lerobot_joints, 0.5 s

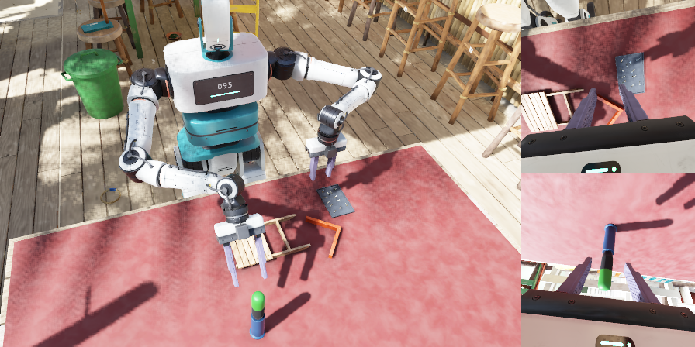R joints 76 18 -74 74 41 -73 57, 700 -88 200, 64 0 -77, 0 100 0, 70. L joints 69 66 -69 124 85 -96 56, 370 279 167, 0 -1 -100, 0 100 -1, 50. Torso joints 374. Base. Camera 1231 -249 1186, -66 23 -72, 32 95 1
{"right_j1.pos": 75.6, "right_j2.pos": 17.8, "right_j3.pos": -74.3, "right_j4.pos": 74.4, "right_j5.pos": 41.0, "right_j6.pos": -73.3, "right_j7.pos": 56.7, "right_grip.pos": 55, "left_j1.pos": 69.3, "left_j2.pos": 66.1, "left_j3.pos": -68.8, "left_j4.pos": 123.8, "left_j5.pos": 84.5, "left_j6.pos": -96.1, "left_j7.pos": 56.0, "left_grip.pos": 39, "t1.pos": 373.5, "forward.pos": 0.0, "left.pos": 0.0, "turn_left.pos": 0.0}

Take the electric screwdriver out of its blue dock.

{"right_j1.pos": 75.0, "right_j2.pos": 10.0, "right_j3.pos": -73.8, "right_j4.pos": 54.5, "right_j5.pos": 41.5, "right_j6.pos": -63.4, "right_j7.pos": 48.5, "right_grip.pos": 55, "left_j1.pos": 69.3, "left_j2.pos": 66.1, "left_j3.pos": -68.8, "left_j4.pos": 123.8, "left_j5.pos": 84.6, "left_j6.pos": -96.0, "left_j7.pos": 56.0, "left_grip.pos": 39, "t1.pos": 373.5, "forward.pos": -0.2, "left.pos": 0.0, "turn_left.pos": 0.0}
